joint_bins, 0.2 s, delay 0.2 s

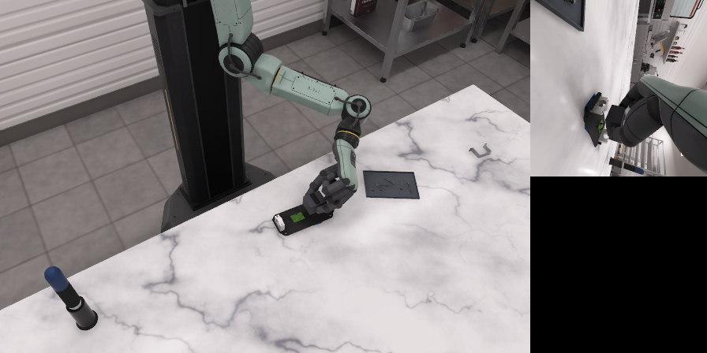R joints -37 0 80 -66 -86 32, 486 30 59, -6 -83 -55, 99 -10 4, 20, tips 20 29 148, 20 83 150, 8 54 76, -14 51 68. Torso joints 744. Camera 1016 -461 996, -55 34 -76, 53 85 0

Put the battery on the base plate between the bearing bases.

128 128 127 128 128 129 12 128 128 128 128 128 128 128 128 128 128 128 128 128
